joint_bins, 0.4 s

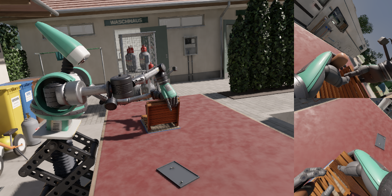R joints 104 14 -84 69 73 -93 126, 636 -9 164, 5 47 -88, 36 -83 -42, 0, tips 24 47 124, 19 69 123, 3 55 128, -12 53 120, -28 103 103. L joints 52 25 -27 72 116 -48 14, 654 50 190, -17 -99 0, -99 17 0, 30, tips 15 -18 125, 21 -63 126, 4 -62 125, -13 -63 121, -28 -64 109. Torso joints 180. Base. Camera 359 -1144 481, 12 97 -22, 99 -14 -9

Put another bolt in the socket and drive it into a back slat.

128 128 128 128 128 128 128 0 129 128 128 128 128 128 128 128 128 128 128 128 128 128 128 128 128 128 128 128 128 128 36 128 128 128 128 128 128 128 128 128 128 128 128 128 128 128 128 128 128 128
